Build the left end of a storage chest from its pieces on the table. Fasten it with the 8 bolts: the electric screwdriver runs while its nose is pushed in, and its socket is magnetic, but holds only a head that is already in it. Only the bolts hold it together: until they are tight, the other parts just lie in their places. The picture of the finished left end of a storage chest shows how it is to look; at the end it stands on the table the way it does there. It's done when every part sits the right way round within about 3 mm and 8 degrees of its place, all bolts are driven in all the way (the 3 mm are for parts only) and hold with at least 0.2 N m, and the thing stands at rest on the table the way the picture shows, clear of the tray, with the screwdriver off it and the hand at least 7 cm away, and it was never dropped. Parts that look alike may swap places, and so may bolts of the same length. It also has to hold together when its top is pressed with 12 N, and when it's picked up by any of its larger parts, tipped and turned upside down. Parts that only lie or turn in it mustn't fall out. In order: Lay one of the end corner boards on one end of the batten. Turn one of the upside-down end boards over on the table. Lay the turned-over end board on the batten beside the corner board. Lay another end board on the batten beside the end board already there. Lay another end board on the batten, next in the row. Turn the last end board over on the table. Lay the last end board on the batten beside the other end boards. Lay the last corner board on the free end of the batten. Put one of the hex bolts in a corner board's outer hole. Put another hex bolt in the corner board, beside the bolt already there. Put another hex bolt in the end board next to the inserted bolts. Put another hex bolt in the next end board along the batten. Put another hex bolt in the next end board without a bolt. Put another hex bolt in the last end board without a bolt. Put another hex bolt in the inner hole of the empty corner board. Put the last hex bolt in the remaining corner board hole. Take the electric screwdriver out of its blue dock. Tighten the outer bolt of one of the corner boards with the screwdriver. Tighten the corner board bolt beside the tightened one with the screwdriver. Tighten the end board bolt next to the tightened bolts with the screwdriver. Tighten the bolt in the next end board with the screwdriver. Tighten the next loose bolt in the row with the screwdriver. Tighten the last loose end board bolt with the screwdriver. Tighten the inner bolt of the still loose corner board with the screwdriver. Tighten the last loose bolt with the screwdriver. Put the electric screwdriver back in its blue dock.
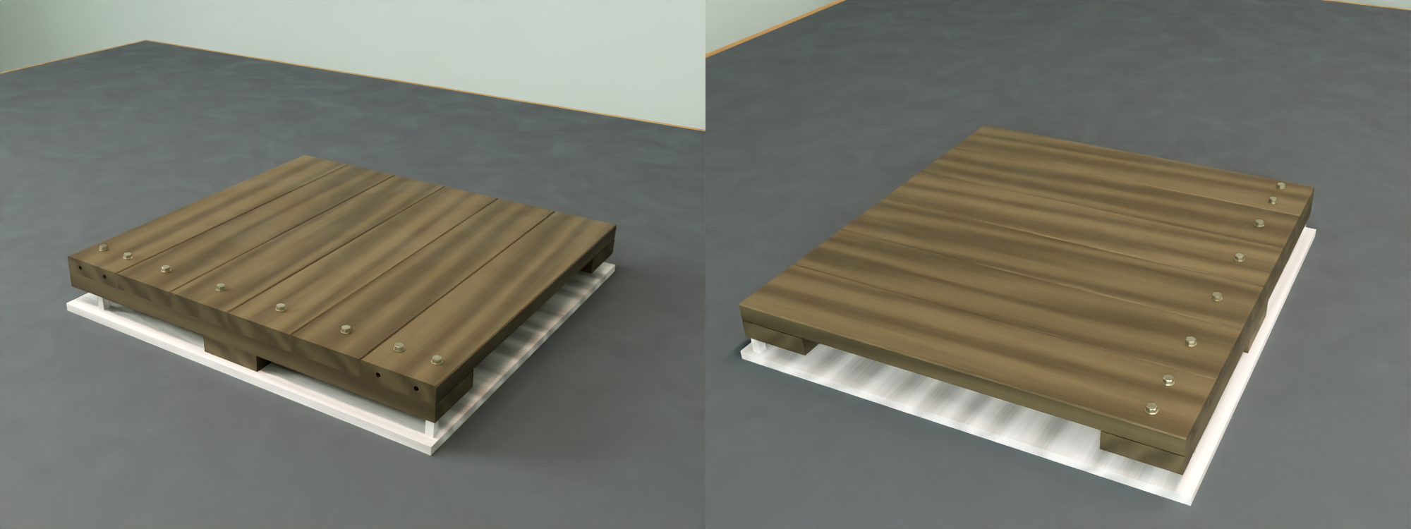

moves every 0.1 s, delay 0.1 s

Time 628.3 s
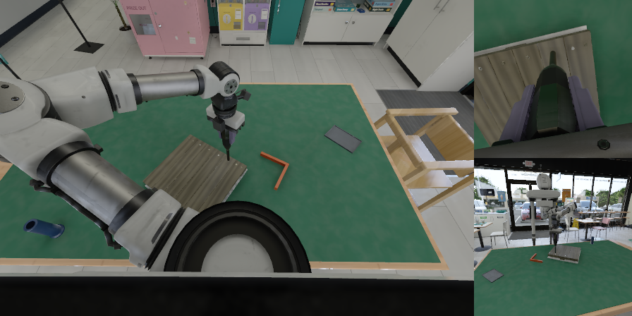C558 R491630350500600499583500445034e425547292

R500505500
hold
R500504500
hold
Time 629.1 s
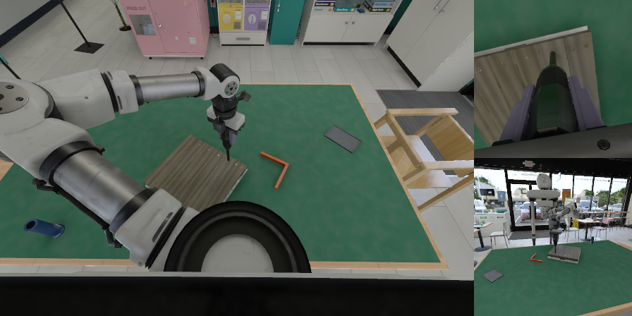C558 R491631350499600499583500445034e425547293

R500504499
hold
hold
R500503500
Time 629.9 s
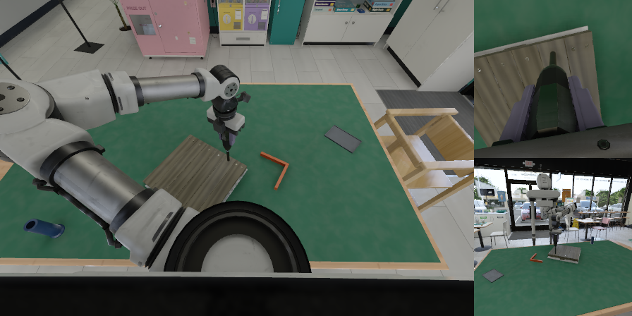C558 R491632350499600499583500445034e425548293

hold
hold
hold
R500504500
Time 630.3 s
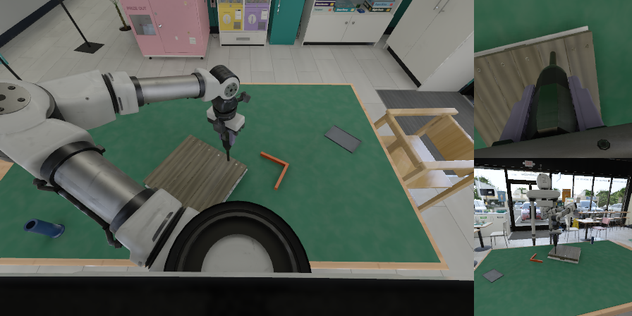C558 R491632350499600499583500445034e425548293

hold
hold
R500504500
hold
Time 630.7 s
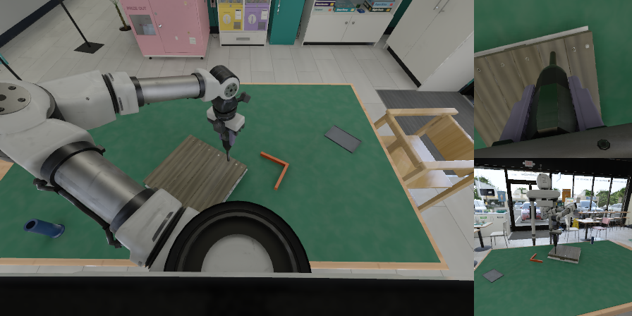C558 R491632350499600499583500445034e425548293

hold
R500504500
hold
hold
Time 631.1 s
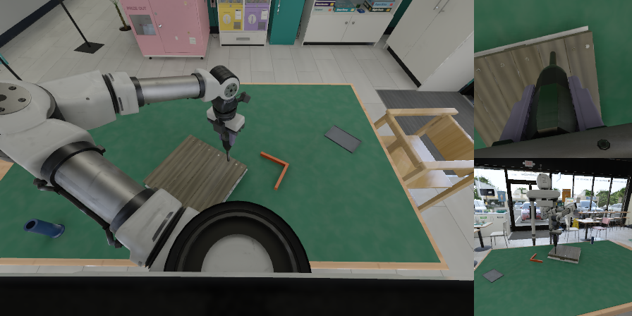C558 R491632350499600499583500445034e425548293

R500505500
hold
hold
R500504500
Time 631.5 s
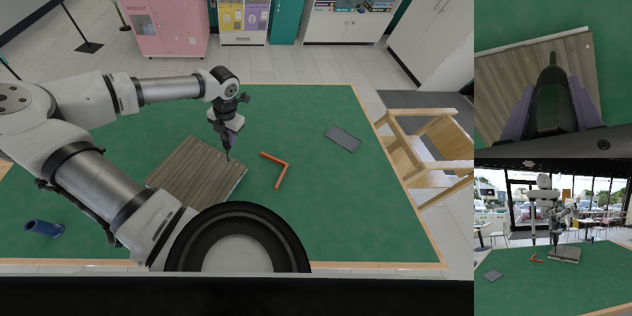C558 R491632350499600499583500445034e425548293

hold
hold
hold
R501504499
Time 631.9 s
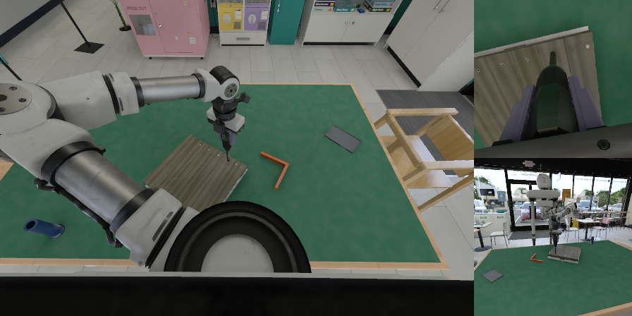C558 R491632350499600499583500445034e425548293

hold
R500505500
R500504500
hold
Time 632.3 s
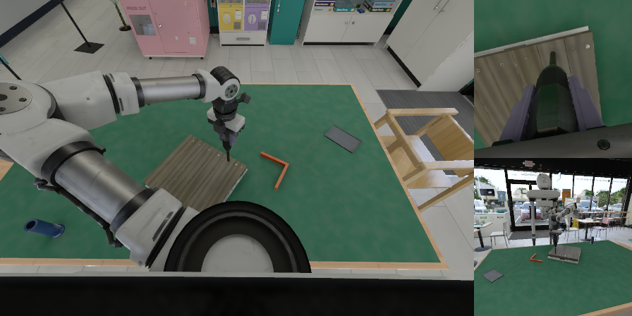C558 R491632350499600499583500445034e425548293

hold
R500505500
hold
R500504500
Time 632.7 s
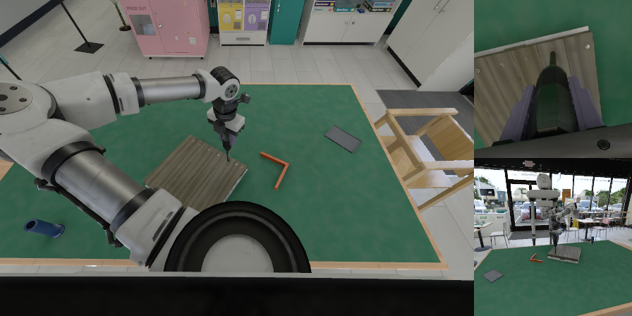C558 R491633350499600499583500445034e425548293

hold
hold
R500505500
hold
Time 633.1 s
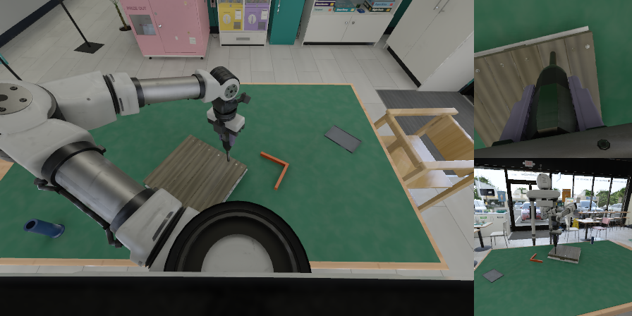C558 R491633350499600499583500445034e425548293

hold
hold
hold
hold
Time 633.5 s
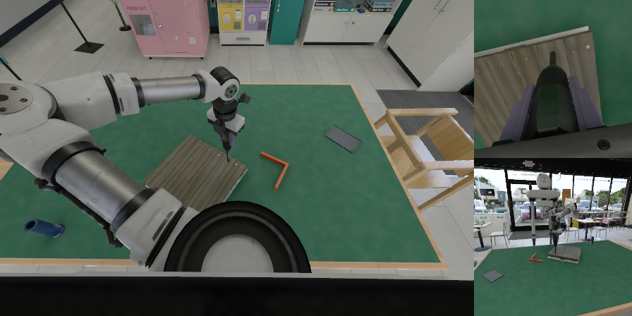C558 R491633350499600499583500445034e425548293

hold
hold
hold
hold
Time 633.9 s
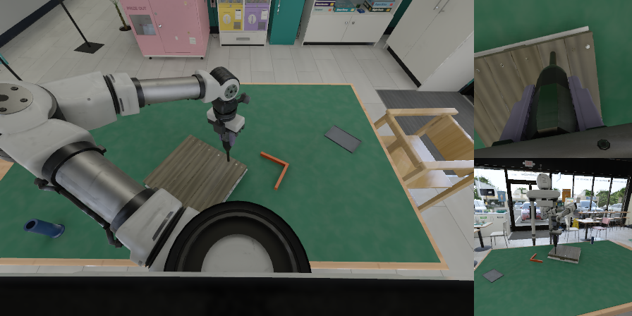C558 R491633350499600499583500445034e425548293

hold
R500505500
hold
hold
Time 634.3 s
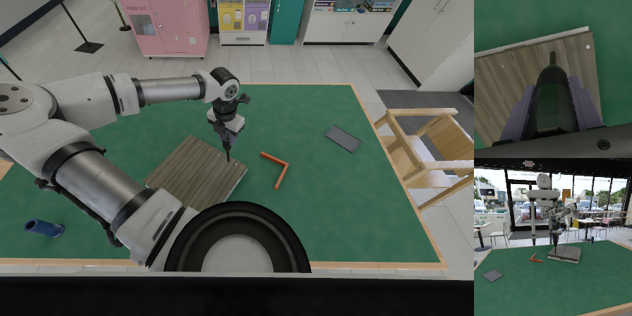C558 R491633350499600499583500445034e425549293

hold
hold
hold
hold
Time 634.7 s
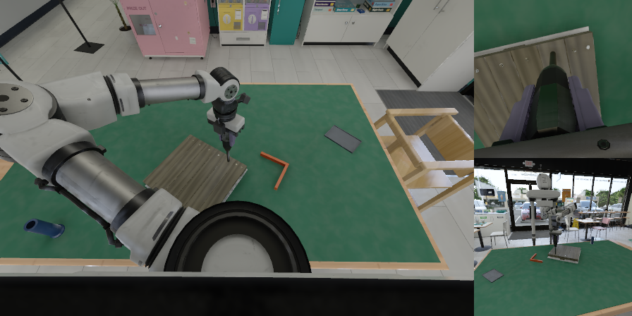C558 R491633350499600499584500446034e425549293

hold
hold
hold
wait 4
Re508484501
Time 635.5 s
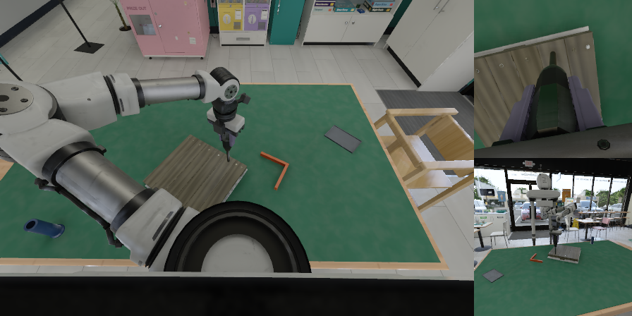C558 R491633350499600499583500445034e425549293

R501502500
R501499499e501497499
R501492499e494510498
R501486499e492515496
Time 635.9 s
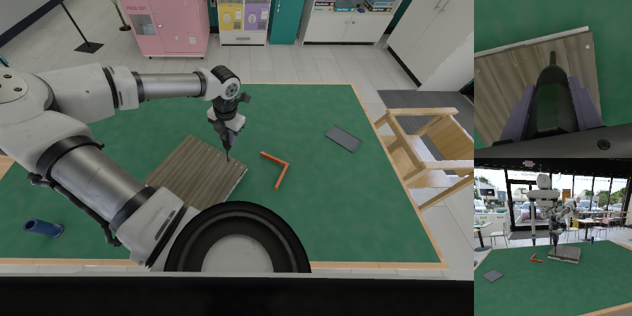C558 R491632350499600499583500445034e427544293

R505485496e493516498
R512490492e497512502
R516495489
R518498488
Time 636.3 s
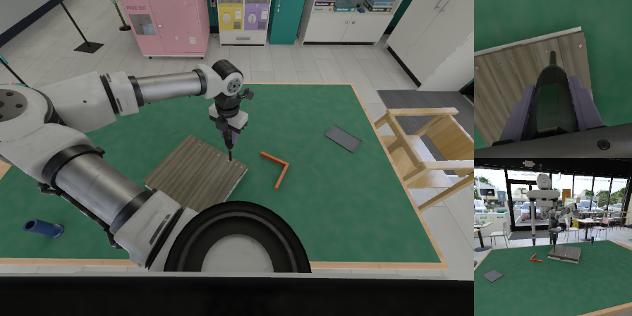C558 R494627348500600499583500445034e424550292

R514500491
R509503494
hold
R501501499
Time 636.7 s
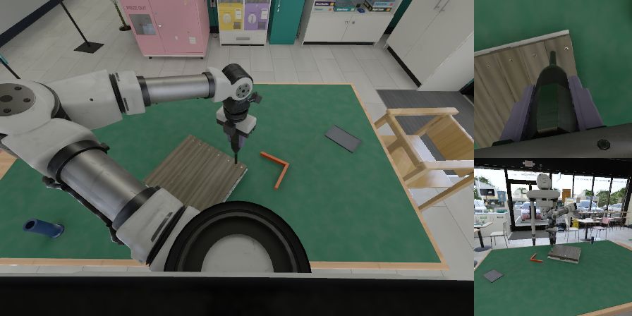C558 R499628344499600499583500445034e426549295

hold
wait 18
R500501500
R500504500
R500505500
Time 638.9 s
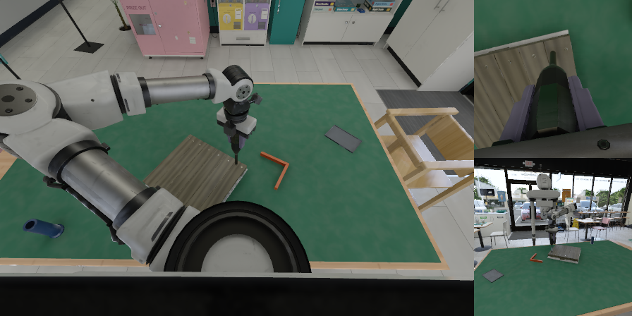C558 R499629344500600499583500445034e426550295

R500505500
R500505500
hold
hold
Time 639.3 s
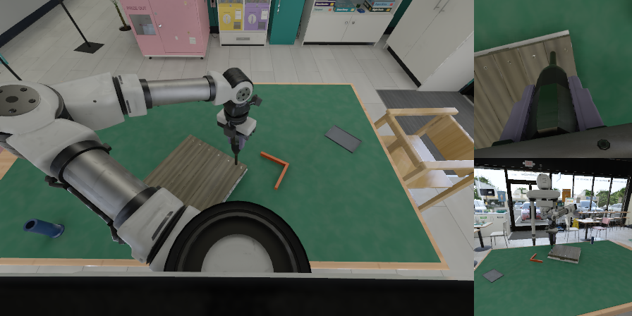C558 R499630344499600499583500445034e426550295

R500503500
R500504499
hold
R500503500
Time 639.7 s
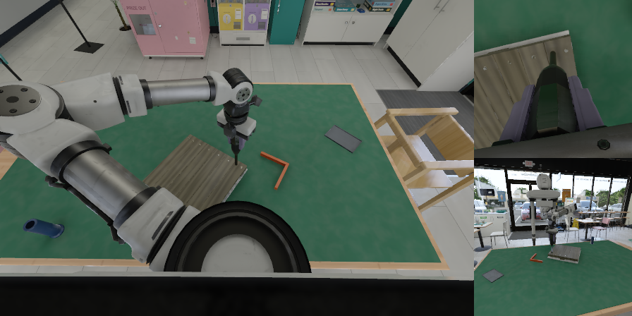C558 R499631344499600499583500445034e426551295

R500504500
hold
hold
hold
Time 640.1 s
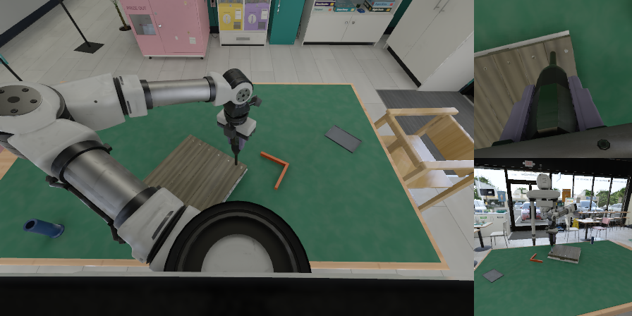C558 R499631344499600499583500445034e426551296

R500504500
hold
R500504500
hold
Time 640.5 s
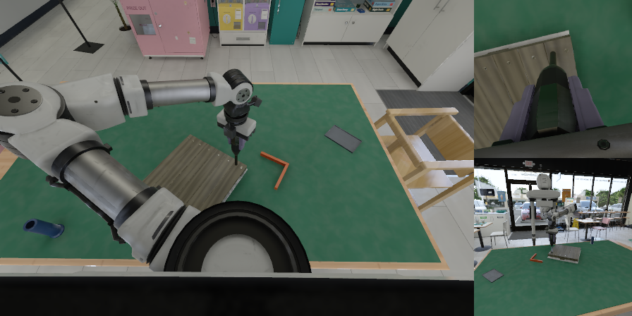C558 R499631345499600499583500445034e426551296

R500504500
hold
R500504500
hold
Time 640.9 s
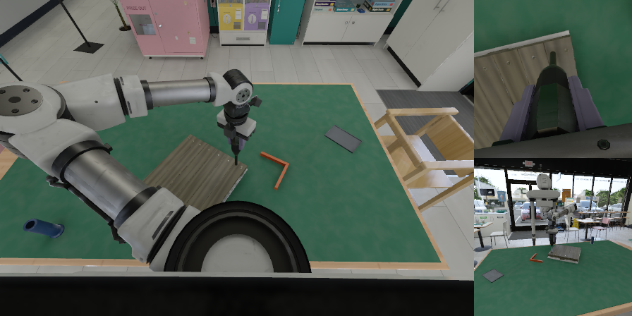C558 R499631345499600499583500445034e426551296

R500505500
hold
R500504499
hold
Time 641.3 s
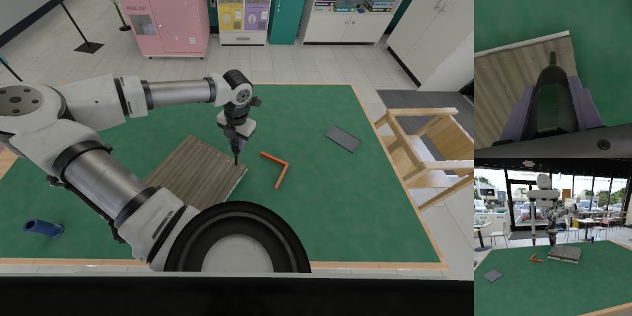C558 R499631345499600499583500445034e426551296

hold
R500504500
hold
hold
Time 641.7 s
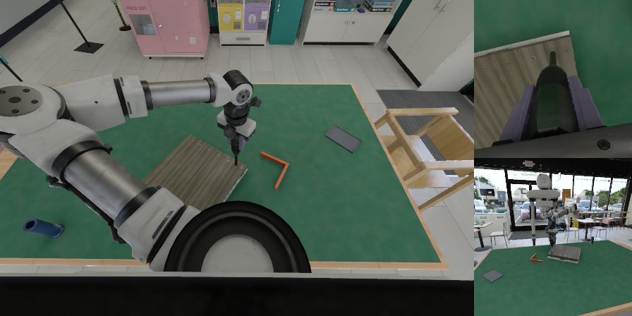C558 R499632345499600499583500445034e426551296

R500505500
hold
hold
R500504500
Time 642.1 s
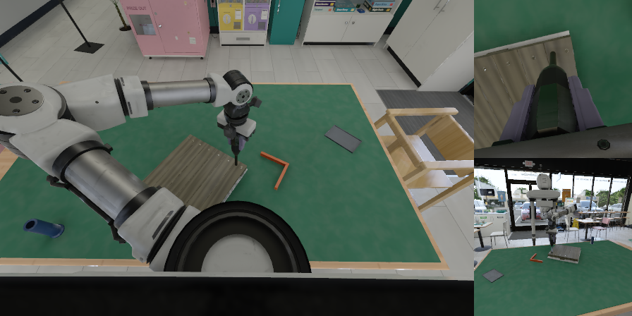C558 R499632345499600499583500445034e426551296

hold
hold
hold
R500505500
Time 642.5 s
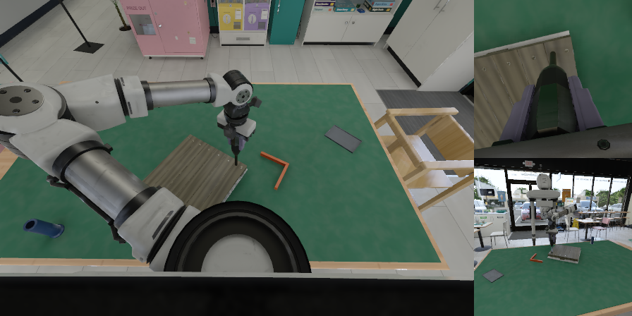C558 R499632345499600499583500445034e426551296

hold
R500504500
hold
hold
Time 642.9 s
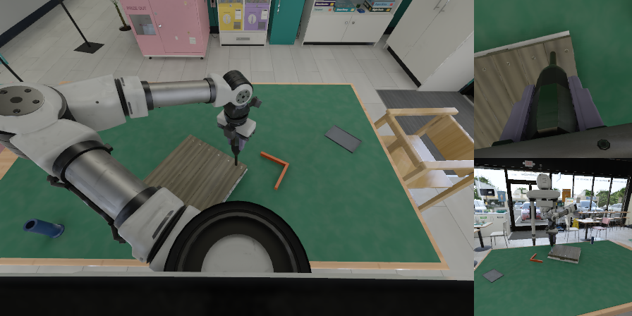C558 R499632345499600499583500445034e426551296

R500504499
hold
R500505500
R500504500
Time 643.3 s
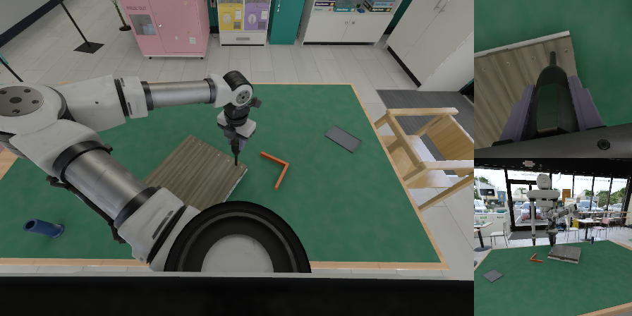C558 R499632344499600499583500445034e426551296

hold
hold
R500505500
hold
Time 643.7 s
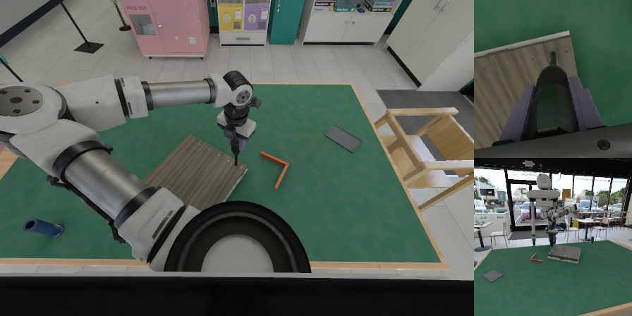C558 R499632345499600499583500445034e426551296

R500504500
hold
hold
R500504500
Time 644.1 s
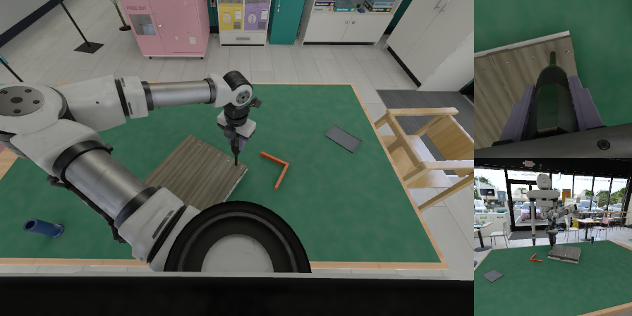C558 R499632345499600499583500445034e426551296

hold
R500505500
hold
hold
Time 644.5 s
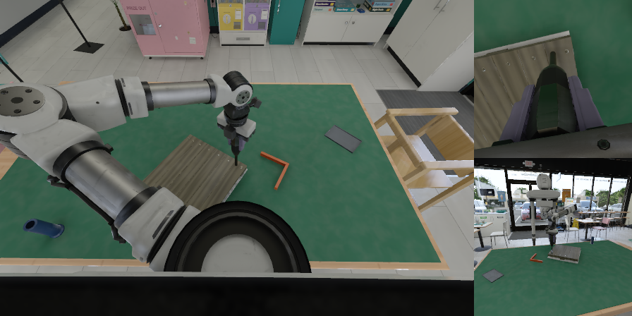C558 R499632345499600499583500445034e426552296

R500504500
hold
hold
hold
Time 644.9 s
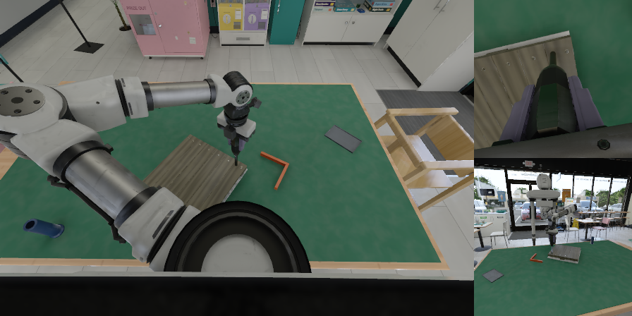C558 R499632345499600499583500445034e426552296

R500504500
hold
R500505500
hold
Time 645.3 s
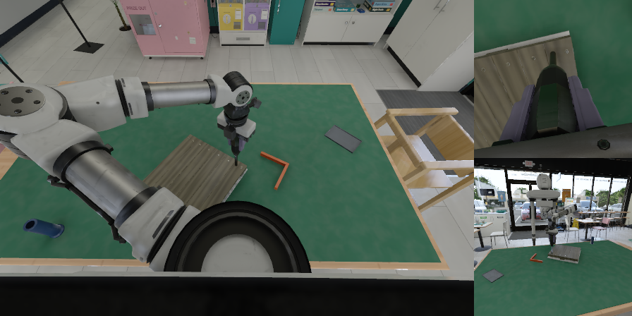C558 R499633345499600499583500445034e426552296

R500504500
hold
hold
hold
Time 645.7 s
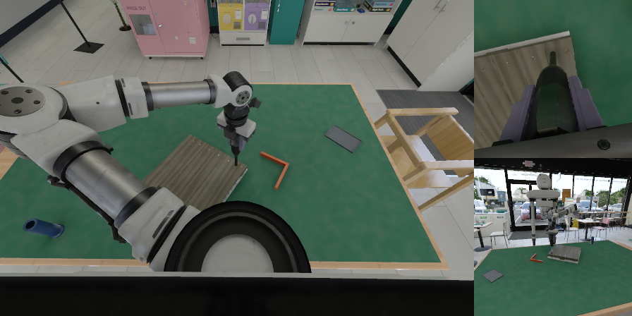C558 R499633345500600499584500445034e426552296

hold
hold
hold
Re512471501
R500503500
